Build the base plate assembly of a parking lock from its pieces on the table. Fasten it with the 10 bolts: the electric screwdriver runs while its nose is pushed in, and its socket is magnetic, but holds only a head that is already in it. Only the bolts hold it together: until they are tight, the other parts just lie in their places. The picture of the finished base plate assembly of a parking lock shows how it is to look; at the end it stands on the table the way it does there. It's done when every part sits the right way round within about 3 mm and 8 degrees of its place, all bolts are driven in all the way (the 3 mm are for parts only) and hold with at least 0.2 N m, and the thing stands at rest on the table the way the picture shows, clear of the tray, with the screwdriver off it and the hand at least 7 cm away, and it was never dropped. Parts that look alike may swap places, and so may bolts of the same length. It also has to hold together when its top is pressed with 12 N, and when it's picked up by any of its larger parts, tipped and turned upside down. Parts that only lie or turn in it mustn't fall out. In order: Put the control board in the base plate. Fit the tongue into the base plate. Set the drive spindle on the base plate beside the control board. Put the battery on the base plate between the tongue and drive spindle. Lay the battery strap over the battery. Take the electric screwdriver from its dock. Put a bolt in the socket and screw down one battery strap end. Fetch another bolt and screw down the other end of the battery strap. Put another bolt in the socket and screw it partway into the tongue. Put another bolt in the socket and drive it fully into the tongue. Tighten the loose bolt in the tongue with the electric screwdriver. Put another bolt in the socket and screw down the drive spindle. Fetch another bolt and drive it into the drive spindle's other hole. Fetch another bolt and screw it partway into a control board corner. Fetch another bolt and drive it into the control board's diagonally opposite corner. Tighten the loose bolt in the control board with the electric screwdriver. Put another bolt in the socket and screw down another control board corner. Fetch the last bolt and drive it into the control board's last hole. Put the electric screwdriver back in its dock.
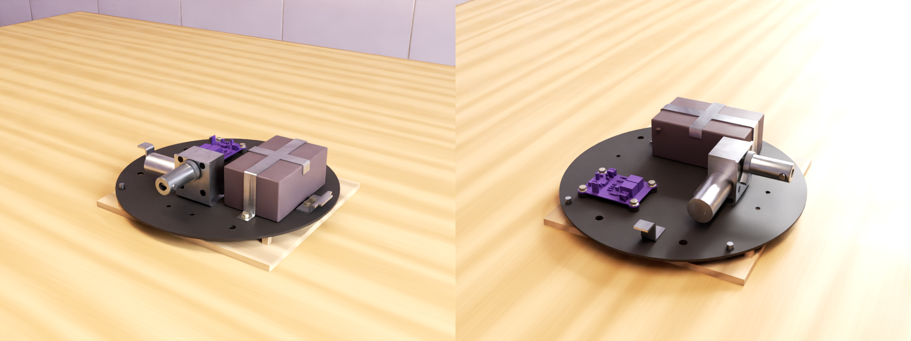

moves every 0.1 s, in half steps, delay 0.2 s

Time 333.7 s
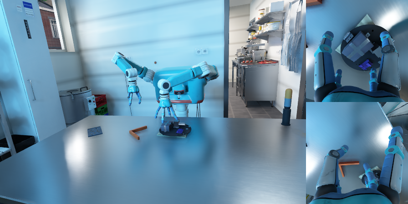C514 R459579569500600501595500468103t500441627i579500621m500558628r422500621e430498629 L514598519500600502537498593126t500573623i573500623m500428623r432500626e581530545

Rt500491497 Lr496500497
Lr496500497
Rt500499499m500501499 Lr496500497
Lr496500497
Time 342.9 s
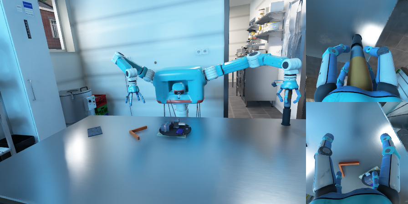C514 R460579569500600501595500468126t500427623i573500623m500573623r427500623e430498629 L697584504500600501434500575045t500529623i529500623m500470623r471500623e684523576

Lt500495500i495500500m500505500r505500500
Lt500495500i495500500m500505500r505500500
Lt500501500i495500500m500505500r505500500
Lt500501500i495500500m500505500r505500500
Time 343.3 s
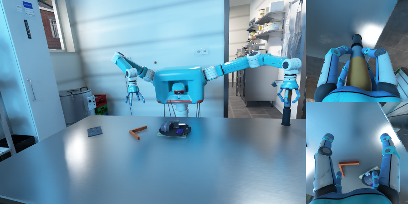C514 R459579569500600501595500468126t500427623i573500623m500573623r427500623e430498628 L697584504500600501434500575035t500524623i524500623m500476623r477500623e684523576

Li500500499m500505500r501500500
Li500500499m500505500
Lt500490497i486500494m500512495r514500494
Lt500477489i468500482m500529482r532500481
Lt500467478i457500466m500540465r543500464
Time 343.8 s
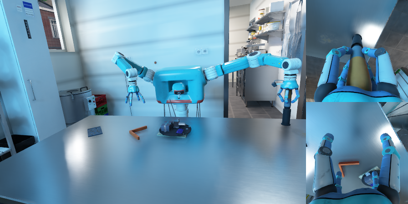C514 R460579569500600501595500468126t500427623i573500623m500573623r427500623e430498628 L697584504500600501434500575031t500525623i522500623m500480624r478500624e684523576

Lt500467477i457500464m500540464r543500462
hold
Lm500539466r542500463
hold
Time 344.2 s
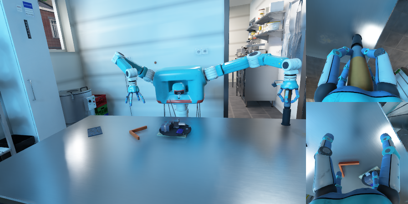C514 R460579569500600501595500468126t500427623i573500623m500573623r427500623e430498628 L697584504500600501434500575027t500523623i520500622m500482622r480500623e684523576

hold
hold
hold
hold
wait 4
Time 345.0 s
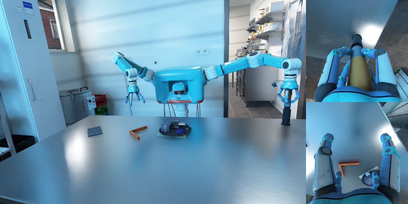C514 R460579569500600501595500468126t500427623i573500623m500573623r427500623e430498629 L697584504500600501434500575027t500523623i520500622m500482622r480500623e684523576

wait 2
L500484503
L500468503m500539467
L499446504
L496430504
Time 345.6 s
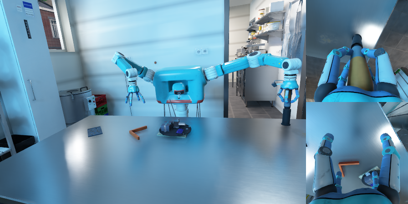C514 R460579569500600501595500468126t500427623i573500623m500573623r427500623e430498628 L697582504500600501434500575027t500523623i520500622m500482622r480500623e685522576

L497418506t500468477
L497412508
L496410507
L496412504
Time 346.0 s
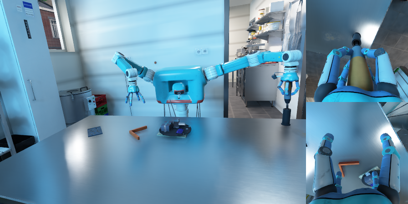C514 R460579569500600501595500468126t500427623i573500623m500573623r427500623e430498628 L697568505500600501434500575027t500523623i520500622m500482622r480500623e684520577

L470434507
L436466512
R500496503 L416486518501498501500
L408494523503498503500
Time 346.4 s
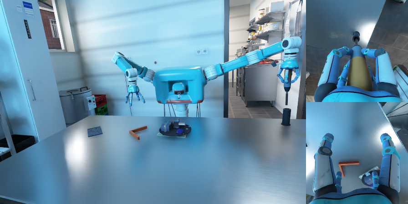C514 R460579569500600501595500468126t500427623i573500623m500573623r427500623e430498628 L692553506500600501434500575027t500523622i520500622m500482622r480500623e683518577

L405500526504496507500r542501463
L404502527506492509500i458501464r542501463
L406502524507492510500i458501464r542501463
L409502522507492510500i458501464r542501463e493490496
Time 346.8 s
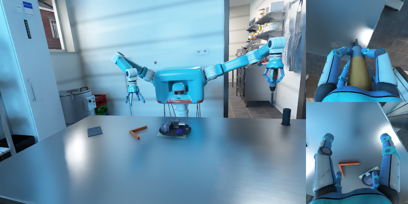C514 R460579569500600501595500468126t500427623i573500623m500573623r427500623e430498629 L672553511497600503432496573027t500523622i520500622m500482622r480500623e685518580

L409500522507492513500i458501464r542501463
L408498523507492513500i458501464r542501463
L411502523507490510500i458501464r542501463
L411502523507490510500i458501464r542501463
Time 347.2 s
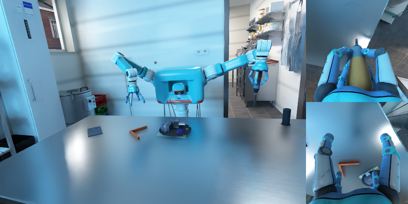C514 R459579569500600501595500468126t500427623i573500623m500573623r427500623e430498629 L649555517488599508428486568027t500523622i520500622m500482622r481500623e683517578

L408502523507492510500i458501464r542501463
L406504522506492511500i458501464r542501463
L406506522506492511500i458501464r542501463e479486479
L408504520507492510500i458501464r542501463
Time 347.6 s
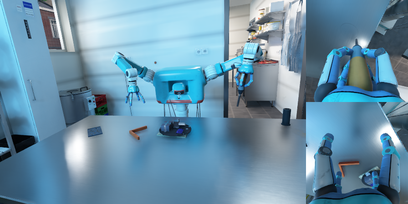C514 R459579569500600501595500468126t500427623i573500623m500573623r427500623e430498629 L628557521481597512425477562027t500523622i520500622m500482622r481500623e680515574

L408500523507492510500i458501464r542501463
L408502526506492511500i458501464r542501463
L409504525506492511500i458501464r542501463
L409504525507492510500t500468477i458501464r542501463e466482471
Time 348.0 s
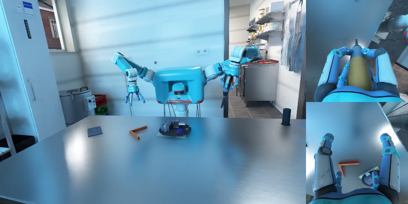C514 R459579569500600501595500468126t500427623i573500623m500573623r427500623e430498629 L610559526474595515423470556027t500523622i520500622m500482622r481500623e674512568

L409502525507492510500i458501464m500538468r542501464
L409498525506490511500i458501464r542501464
L411500523506490511500i458501464r542501464
L411502523507492510500i458501464r542501464e454486470
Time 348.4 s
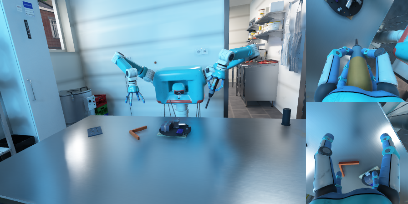C514 R459579569500600501595500468126t500427623i573500623m500573623r427500623e430498629 L586561532464592518422460548027t500522622i520500622m500482622r481500623e666509561

L408504526507492510500i458501464r542501464
L408502526506492511500i458501464r542501464
L409502525506492511500i458501464r542501464
L409504522506492511500i458501464r542501464e439490473
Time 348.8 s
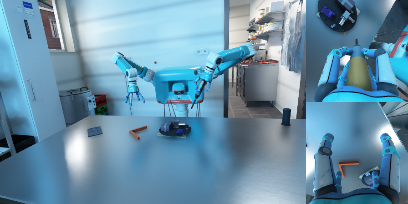C514 R459579569500600501595500468126t500427623i573500623m500573623r427500623e430498629 L566562537457588521422452541027t500522622i520500622m500482622r481500623e655506554

L408504523507492510500i458501464r542501464
L408502526507490510500i458501464r542501464
L409502527506490511500i458501464r542501464
L409502525506492511500i458501464r542501464e431496484
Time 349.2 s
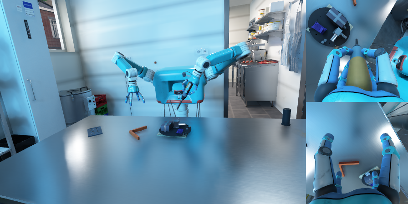C514 R459579569500600501595500468126t500427623i573500623m500573623r427500623e430498629 L548564541450584522424445534027t500522622i520500622m500482622r481500623e641505548

L418500522506492511500i458501464r542501464
L429500519506494509500i458501464r542501464
L448500515503496506500i458501464r542501464
L466498511501496504500i458501464r542501464
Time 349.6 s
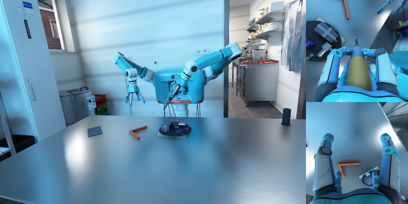C514 R459579569500600501595500468126t500427623i573500623m500573623r427500623e430498629 L528566546443579523426438527027t500522622i520500622m500482622r481500623e627505545

L482496507i458501464r542501464
Li458501464r542501464
Li458501464r542501464
Li458501464r542501464
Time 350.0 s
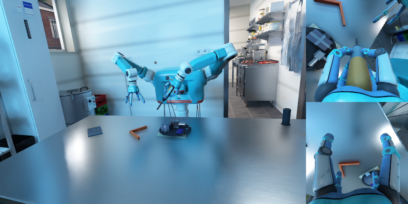C514 R459579569500600501595500468126t500427623i573500623m500573623r427500623e430498629 L521566548440577522427436524027t500522622i520500622m500482622r481500623e622505544

Li458501464r542501464
Li458501464r542501464
Li458501464r542501464
Li458501464r542501464
Li458501464r542501464
Li458501464r542501464
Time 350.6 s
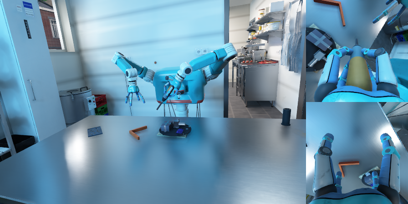C514 R459579569500600501595500468126t500427623i573500623m500573623r427500623e430498629 L521567548440577522427436524027t500522622i520500622m500482622r481500623e622505544

Li458501464r542501464
Li458501464r542501464
Li458501464r542501464
Li458501464r542501464
Li458501464r542501464
Li458501464r542501464
Li458501464m500538469r542501464
Li458501464r542501464
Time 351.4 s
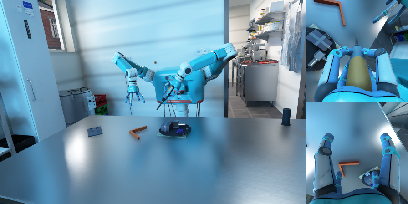C514 R459579569500600501595500468126t500427623i573500623m500573623r427500623e430498629 L521567548440577522427436524027t500522622i520500622m500482622r481500623e622505544

Li458501464r542501464
Li458501464r542501464
Li458501464r542501464
Li458501464r542501464
Li458501464r542501464
Li458501464r542501464
Li458501464r542501464
Li458501464r542501464
Li458501464r542501464
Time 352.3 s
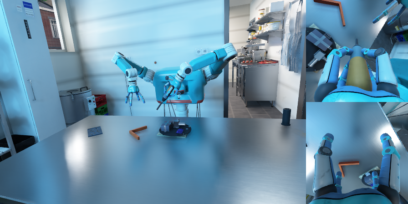C514 R459579569500600501595500468126t500427623i573500623m500573623r427500623e430498629 L521567548440577522427436524027t500522622i520500622m500482622r481500623e622505544

Li458501464r542501464
Li458501464r542501464
Li458501464r542501464
Li458501463r542501464
Li458501463r542501464
Li458501463r542501464
Li458501463r542501464
Li458501463r542501464
Li458501463r542501464
Li458501463r542501464
Li458501463r542501464
Li458501463r542501464
Li458501463r542501464
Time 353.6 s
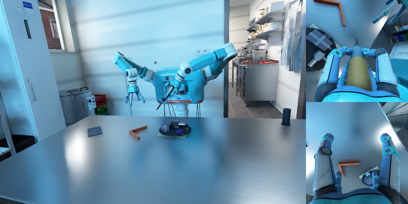C514 R459579569500600501595500468126t500427623i573500623m500573623r427500623e430498629 L521567548440577522427436524027t500522622i520500622m500482622r481500623e622505544

Li458501463r542501464
Li458501463r542501464
Li458501463r542501464 B498500500
Li458501464r542502464 B490500500
Li458501464r542502464 B478500500
Li458501463r542502464 B467500500
Li458501463r542502464 B456500500
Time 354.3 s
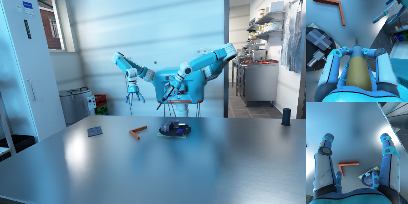C514 R461580573500600501595500468126t500427623i573500623m500573623r427500623e431498634 L523567552440577523427436524027t500522622i520500622m500482622r481500623e624505549

Li458502463r542502464 B447500500
Li458502463r542502464 B442500500
Li458502463r542502464 B438500500
Li458502463r542502464 B438500499
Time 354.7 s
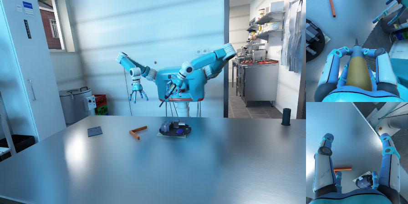C514 R467579592500600501595500468126t500427623i573500623m500573623r427500623e438498655 L529566570440577523427436524027t500522622i520500622m500482622r481500623e631505570

Li458502463r542502464 B441500499
Li458502463m500538470r542502464 B447500499
L500496500i458502463r542502464 B455500499
L499496499501500501500i458502463r542502464 B466500499
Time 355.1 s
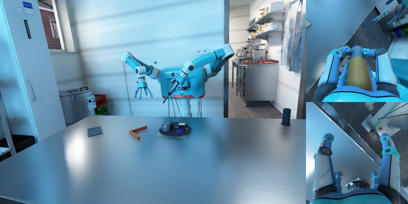C514 R476579619500600501595500468126t500427623i573500623m500573623r427500623e446498679 L538566598440577522427436525027t500522622i520500622m500482622r481500623e639505594

Li458502463r542502464 B479500499
R499498499 Li458502463r542502464
R497498500 L497496497i458502463r542502464 B499500494
R493498507500502500500 L491496503500502500500i458502463r542502464 B502500486
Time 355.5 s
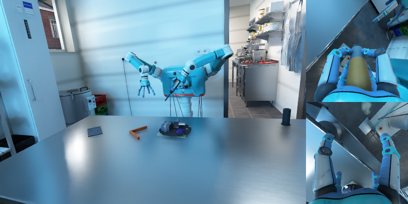C514 R479579629500600500595500468126t500427623i573500623m500573623r427500623e449498688 L541566608440577523427436524027t500522622i520500622m500482622r481500623e642505603

R487496521500506500500 L484494513500506500500i458502463r542502464 B504500477
R481496530499508499500 L477494514500508500500i458502463r542502464 B506499469
R480498528500506500500 L474496511500508500500i458502463r542502464 B507498460
R480498528500506500500 L473496512500506500500i458502463r542502464 B508497453
